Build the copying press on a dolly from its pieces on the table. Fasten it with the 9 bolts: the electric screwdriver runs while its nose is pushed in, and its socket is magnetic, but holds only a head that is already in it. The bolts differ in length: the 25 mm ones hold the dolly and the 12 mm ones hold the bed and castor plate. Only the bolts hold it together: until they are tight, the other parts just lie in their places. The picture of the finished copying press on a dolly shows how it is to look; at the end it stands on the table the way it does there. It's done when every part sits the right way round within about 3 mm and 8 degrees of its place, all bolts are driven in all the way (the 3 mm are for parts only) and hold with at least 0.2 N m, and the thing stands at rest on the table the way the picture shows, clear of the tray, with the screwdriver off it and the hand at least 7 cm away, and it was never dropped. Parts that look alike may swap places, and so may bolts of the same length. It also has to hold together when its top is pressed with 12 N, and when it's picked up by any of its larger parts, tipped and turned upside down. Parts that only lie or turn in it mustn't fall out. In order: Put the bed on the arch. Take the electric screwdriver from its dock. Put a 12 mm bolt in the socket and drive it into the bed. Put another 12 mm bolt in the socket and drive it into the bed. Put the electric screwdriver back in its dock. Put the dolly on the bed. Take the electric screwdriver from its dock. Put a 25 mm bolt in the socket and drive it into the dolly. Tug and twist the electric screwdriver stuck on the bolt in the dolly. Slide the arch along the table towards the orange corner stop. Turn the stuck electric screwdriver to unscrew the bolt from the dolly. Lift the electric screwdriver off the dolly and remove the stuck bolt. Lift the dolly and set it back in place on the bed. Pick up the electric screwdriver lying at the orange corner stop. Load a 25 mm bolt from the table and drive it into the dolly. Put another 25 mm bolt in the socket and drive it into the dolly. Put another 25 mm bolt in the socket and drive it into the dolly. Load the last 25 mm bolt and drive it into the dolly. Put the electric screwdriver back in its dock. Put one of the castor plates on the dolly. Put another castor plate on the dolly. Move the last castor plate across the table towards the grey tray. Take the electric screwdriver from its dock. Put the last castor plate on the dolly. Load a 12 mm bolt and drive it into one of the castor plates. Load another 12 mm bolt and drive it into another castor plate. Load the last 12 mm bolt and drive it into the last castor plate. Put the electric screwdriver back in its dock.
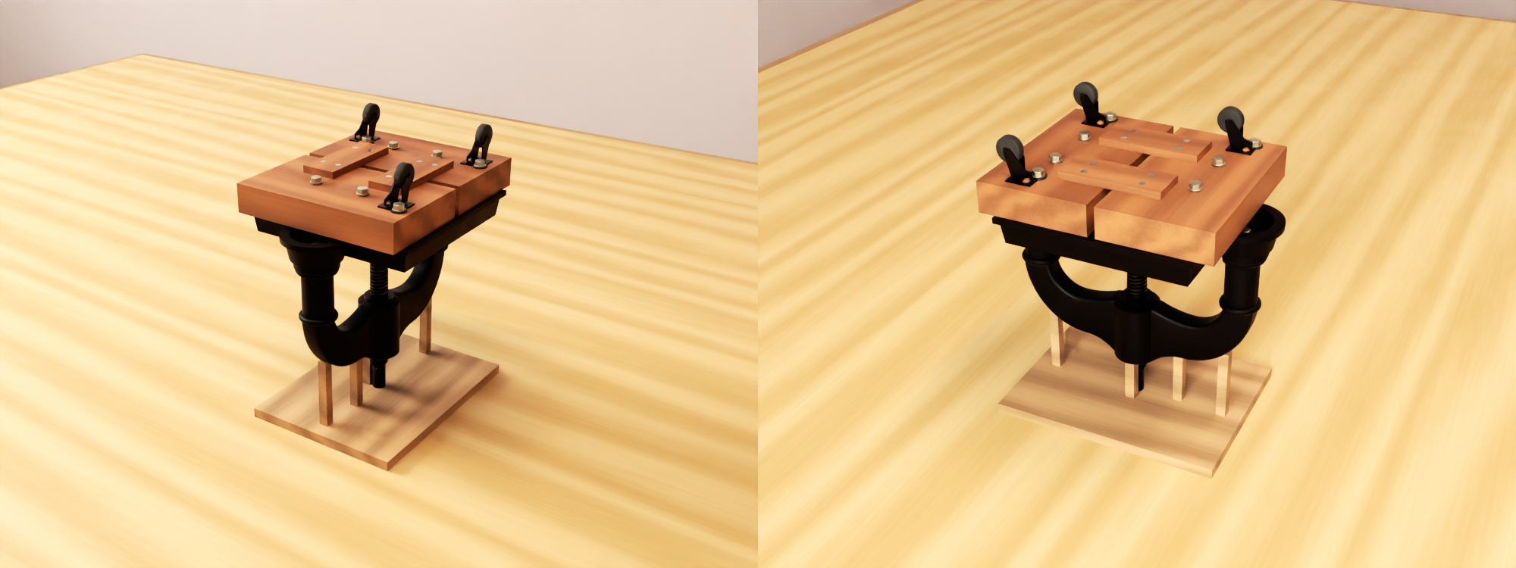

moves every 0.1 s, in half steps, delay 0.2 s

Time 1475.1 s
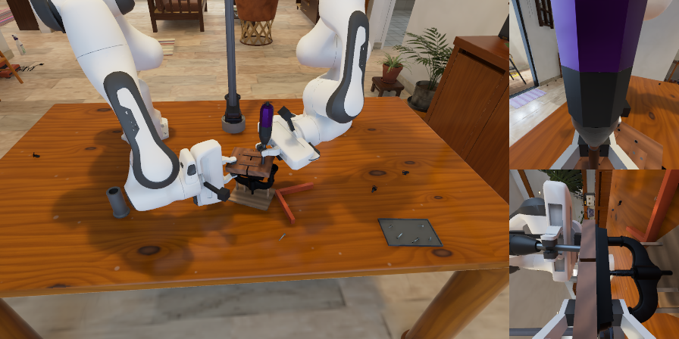C539 R489629419589500546500600499034e404528445 L505612414412508453453493588010e565503492

hold
hold
L499500504503502500516
hold
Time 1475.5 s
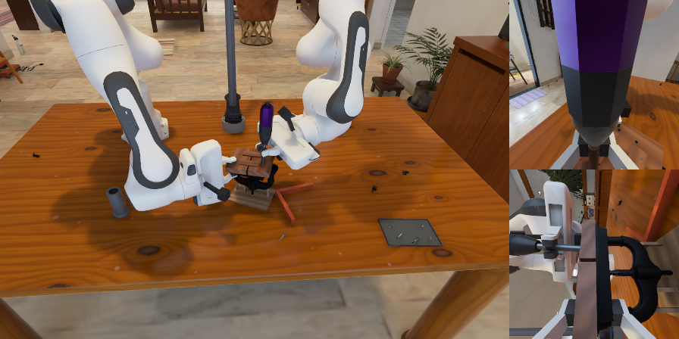C539 R489629419589500546500600499034e404528445 L505612414412508453452493588010e565503492

L499500504500502500500
L500500503
hold
hold
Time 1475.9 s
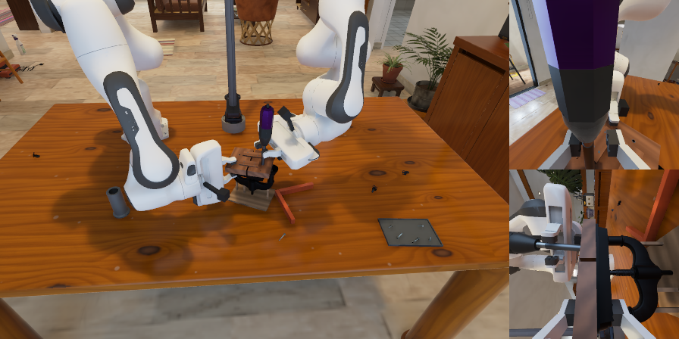C539 R489629418589500546500600500034e404528445 L505613415412508454453493588026e565503492

L500500500500504500500
L500498500500516500500
L500498500499528501500
L499500501497542503500
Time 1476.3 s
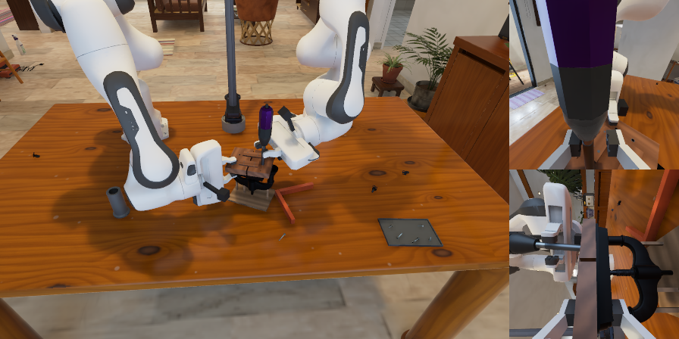C539 R489629418589500546500600500033e404527445 L505613415410508456456492589026e565503491

L500500503497550503500
L501500504497554503500
L503500503497554503500
L501500504497554503500
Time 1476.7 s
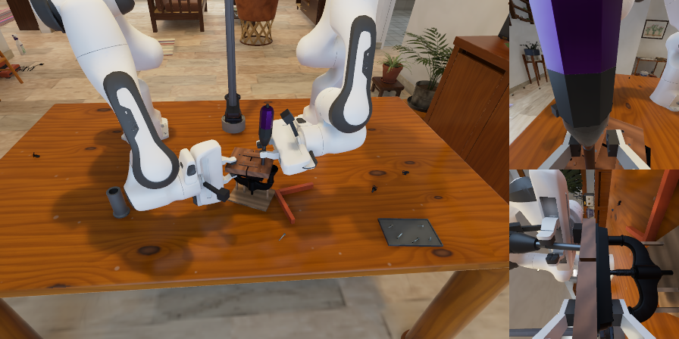C539 R489629418589500546500600500034e404528445 L505612416401506487486494599026e568506484

L503500503497554503500
L503500503500554503500
L503500503500554503500
L501500504497554503500
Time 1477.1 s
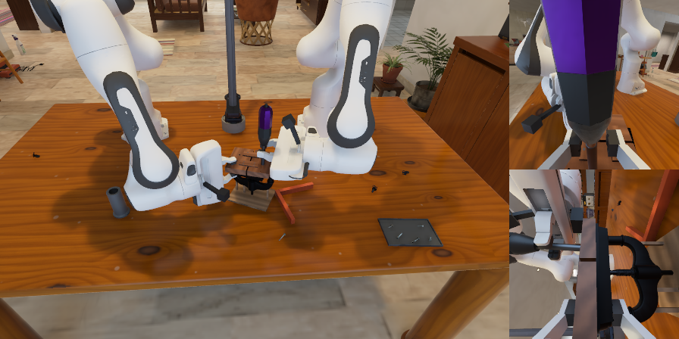C539 R489629418589500546500600500033e404528445 L505612417404504526526495596026e570512473

L501500504497554503500
L503500503499554504500
L503500503499554504500
L503500503499554504500
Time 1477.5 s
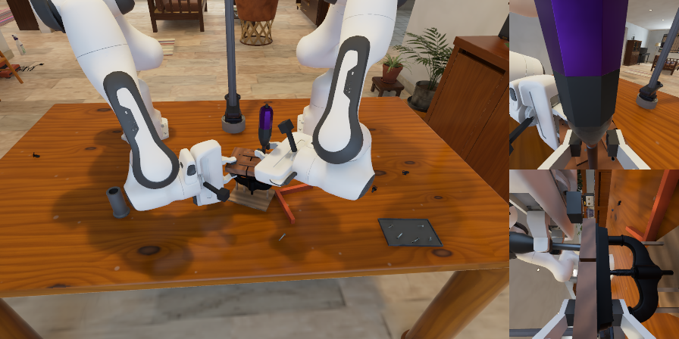C539 R489629418589500546500600500034e404528445 L506612417425503566566497575026e569523460

L503498503500548503500
L500500503500538503500
L499500501499524501500
L499500501499512501500
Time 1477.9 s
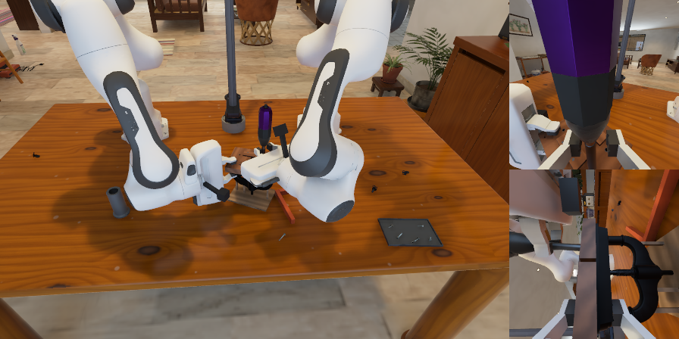C539 R489629418589500546500600500034e404527445 L507612418449503586586498551026e566531453

L500500500501504501474
L499500501501500501500
hold
L499498499
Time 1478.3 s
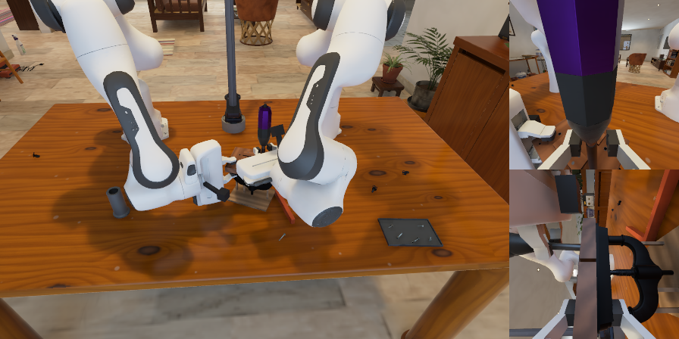C539 R489629419589500546500600500033e404527445 L507612418457503590590499543026e564535451

hold
hold
L503500500500498500500
L501500499499490499500
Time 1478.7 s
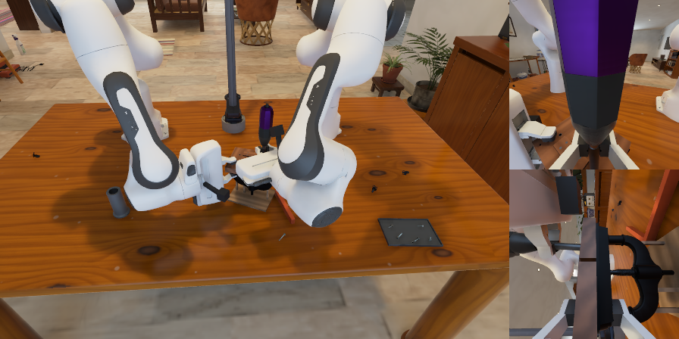C539 R489629418589500546500600500034e404528445 L507612418456502590590499544010e564535451

L501500499499480499500
L503498497499470499500
L504498496499466499500
L504498496499464499500
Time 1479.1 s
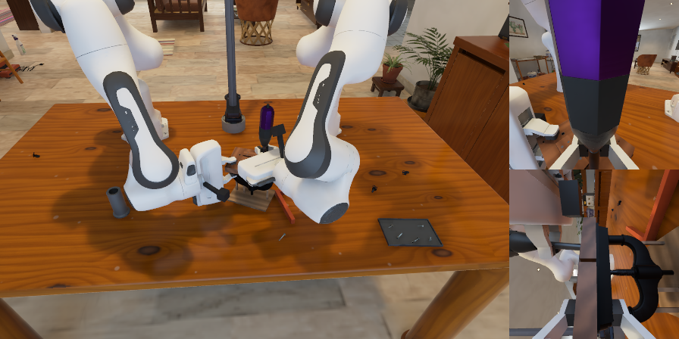C539 R489629418589501546500600499034e404528445 L506612418447502585585499553011e565533452

L504498496499464499500
L506498497500464497500
L504498496500464497500
L506500497500464497500
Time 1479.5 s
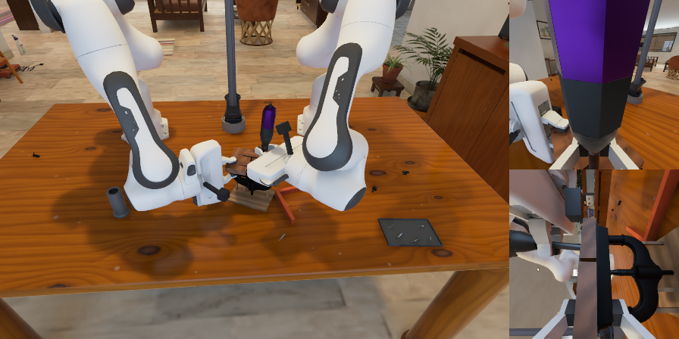C539 R489629418589500546500600499033e404528445 L505612418425502566566500575011e569524459

L506500497500464497500
L506500497500464497500
L506500497500464497500
L508502497501462496500
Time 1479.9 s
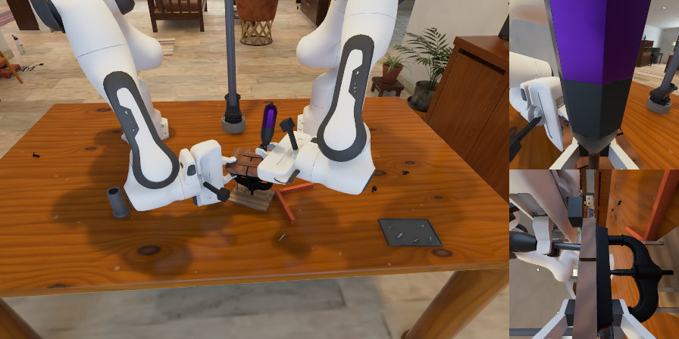C539 R489629418589500546500600499034e404528445 L505612417410502544544500590011e570517466

L508502497501462496500
L507502499501464499500
L507502499501464499500
L508502500503462497500
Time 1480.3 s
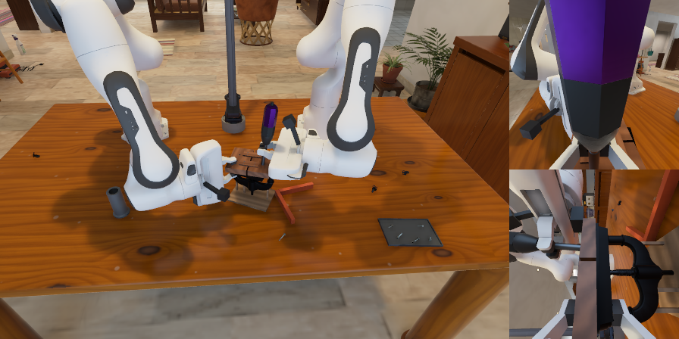C539 R489629418589500546500600499034e404528445 L505612417402502522522500598011e571513471

L507500501503464497500
L507500501503464497500
L506500503503464497500
L506502503503464497500
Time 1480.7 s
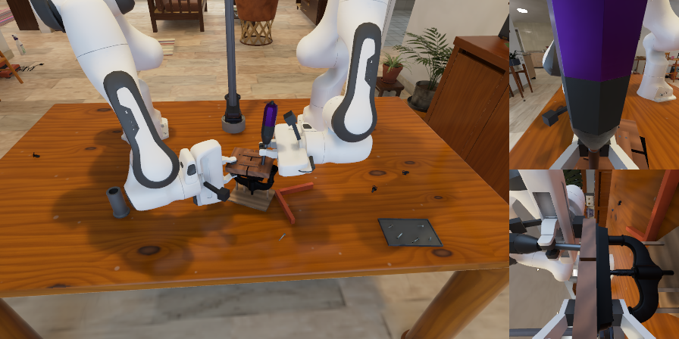C539 R489629418589500546500600499034e404527445 L505612416400502495495500600011e570509478

L506502503503464497500
L503502503503464500500
L504500504503468500500
L504502504503474497500
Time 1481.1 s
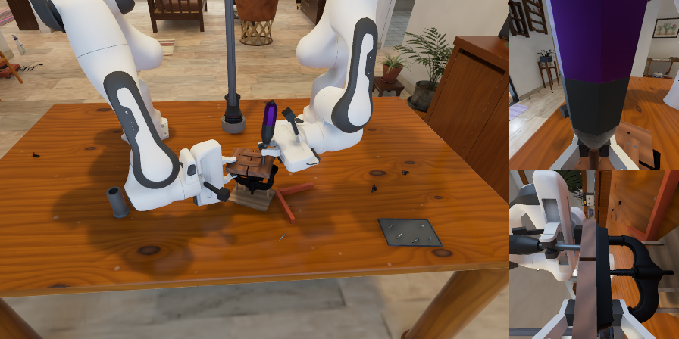C539 R489629418589500546500600499034e404528445 L506612415406502465465500594011e568505486

L503502506503484497500
hold
L501502507503500500500
hold
